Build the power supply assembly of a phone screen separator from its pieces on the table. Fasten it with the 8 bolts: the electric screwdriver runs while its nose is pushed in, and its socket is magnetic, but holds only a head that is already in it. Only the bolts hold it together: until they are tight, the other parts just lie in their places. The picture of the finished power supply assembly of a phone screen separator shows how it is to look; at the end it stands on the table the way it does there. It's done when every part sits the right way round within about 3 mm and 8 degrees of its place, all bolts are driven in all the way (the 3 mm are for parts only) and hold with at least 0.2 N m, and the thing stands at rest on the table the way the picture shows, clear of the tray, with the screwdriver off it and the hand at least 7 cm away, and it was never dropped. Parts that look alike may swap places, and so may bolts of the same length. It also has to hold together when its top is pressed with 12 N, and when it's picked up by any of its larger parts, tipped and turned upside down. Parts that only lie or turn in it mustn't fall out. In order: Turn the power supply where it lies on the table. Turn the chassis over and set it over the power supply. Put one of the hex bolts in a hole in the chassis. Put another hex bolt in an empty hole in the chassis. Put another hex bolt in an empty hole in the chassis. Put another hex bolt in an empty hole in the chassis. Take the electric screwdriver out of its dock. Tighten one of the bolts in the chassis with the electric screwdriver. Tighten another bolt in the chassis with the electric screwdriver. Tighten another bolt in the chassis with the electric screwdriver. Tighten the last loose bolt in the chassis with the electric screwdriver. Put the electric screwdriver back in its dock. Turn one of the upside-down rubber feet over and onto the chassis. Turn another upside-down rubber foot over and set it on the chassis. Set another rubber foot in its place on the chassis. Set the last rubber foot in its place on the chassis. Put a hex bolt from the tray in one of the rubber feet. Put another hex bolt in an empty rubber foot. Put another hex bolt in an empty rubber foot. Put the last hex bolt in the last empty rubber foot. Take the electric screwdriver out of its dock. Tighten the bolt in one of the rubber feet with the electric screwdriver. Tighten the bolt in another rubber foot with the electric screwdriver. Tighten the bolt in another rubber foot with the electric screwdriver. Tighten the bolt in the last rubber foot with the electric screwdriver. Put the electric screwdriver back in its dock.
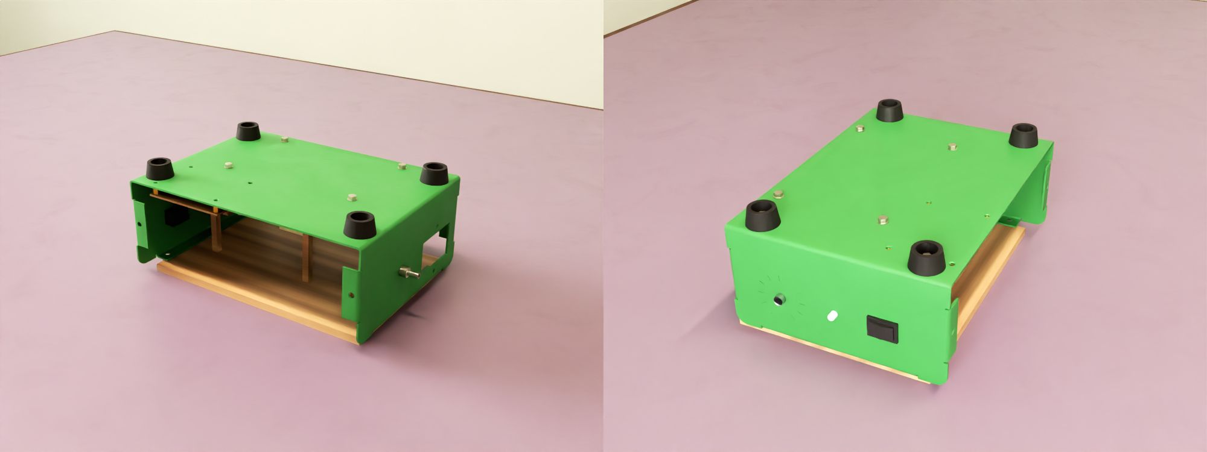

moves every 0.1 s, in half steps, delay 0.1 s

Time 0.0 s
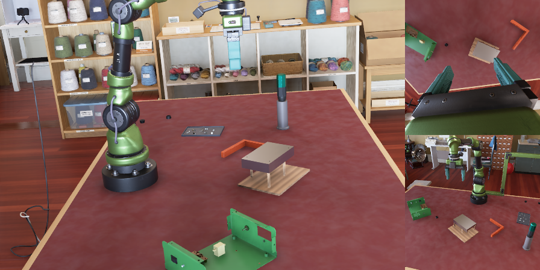C520 R516580600500600499507501600094e445540626

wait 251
R502504502500498500500
R505514505500494500500
R509530509500486500500
R514552512500478500500
R522572517500468500500
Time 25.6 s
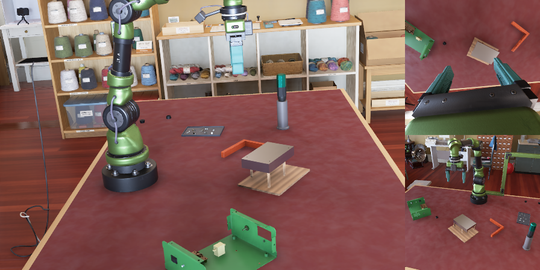C520 R517584601500600499499501600094e445540626

R525586522500460500500
R528592527500456500500
R532596527500456500500
R535598526500456498500
R535598524500456498500
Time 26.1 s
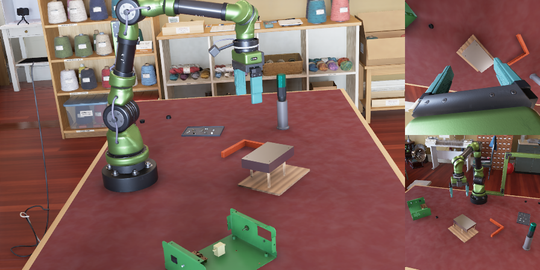C520 R525608608500600499463501593094e449541626

R535596522500456500500
R535594524500454500500
R533592525500456500500
R529588523500462498500
R523580520500470498500
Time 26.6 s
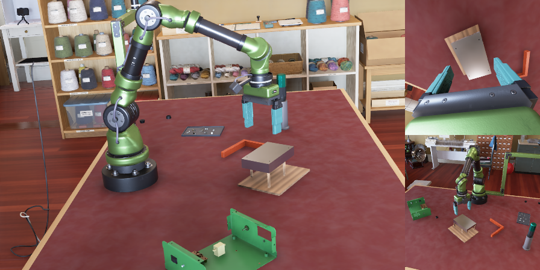C520 R534634614500600500429500570094e462545623

R514564512500480498500
R507548507500488500500
R502528502
R500514500
hold
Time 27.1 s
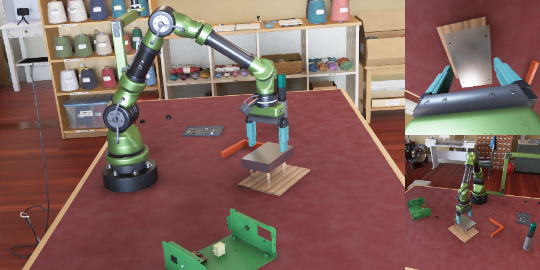C520 R537647617500600500420500560094e470550622

hold
hold
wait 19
R502502500
R500504500
R500508502
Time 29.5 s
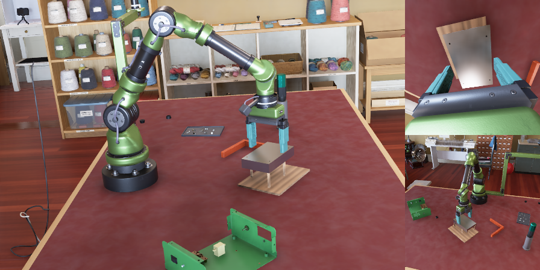C520 R537648617500600500420500560094e470550622

R498512502
R498514500
R498512500
R498514500
R498516500
